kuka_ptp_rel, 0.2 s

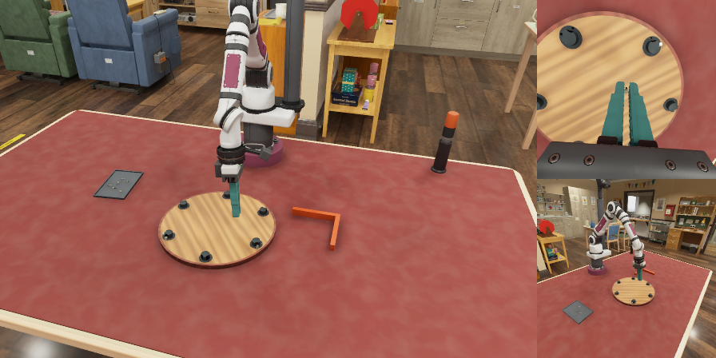R joints -7 35 108 0 35 71, 419 67 77, 12 9 -99, 98 16 14, 6. Camera 1225 368 724, -81 -22 -54, -27 96 1

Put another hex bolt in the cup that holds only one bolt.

PTP_REL {A1 -6.22, A2 4.81, A3 -9.85, A4 -10.15, A5 10.11, A6 3.61}
GRIP(0.5)
